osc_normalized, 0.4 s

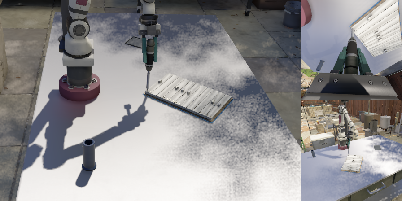R 281 -41 171, 5 -34 -94, 99 13 0, 31. Camera 69 -1439 925, 13 82 -56, 99 -12 7

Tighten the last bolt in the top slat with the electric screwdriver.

[-0.003, 0.001, -0.025, 0.000, 0.000, 0.000, 1.00]
